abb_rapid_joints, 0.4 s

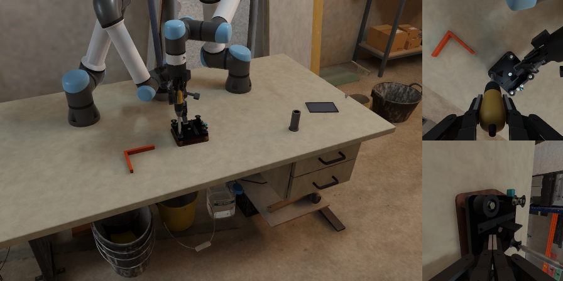R joints 58 26 132 184 130 -37, 342 -3 820, 72 -6 -69, 69 -5 72, 0. L joints 39 16 88 104 90 -101, 436 -62 1001, 0 0 -100, -64 77 0, 34. Camera 1672 -469 1715, -74 33 -59, 40 91 1
T_ROB_R: MoveAbsJ [58.4,26.0,132.1,183.8,130.1,-36.8], vmax, fine, tool0;
T_ROB_R: g_MoveTo 0.0;
T_ROB_L: MoveAbsJ [39.3,15.6,88.0,103.9,90.0,-100.6], vmax, fine, tool0;
T_ROB_L: g_MoveTo 34.3;

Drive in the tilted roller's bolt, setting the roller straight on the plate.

T_ROB_R: MoveAbsJ [58.3,26.2,132.1,183.7,129.8,-36.8], vmax, fine, tool0;
T_ROB_L: MoveAbsJ [39.3,15.9,88.4,104.4,90.0,-100.6], vmax, fine, tool0;
T_ROB_L: g_MoveTo 24.5;
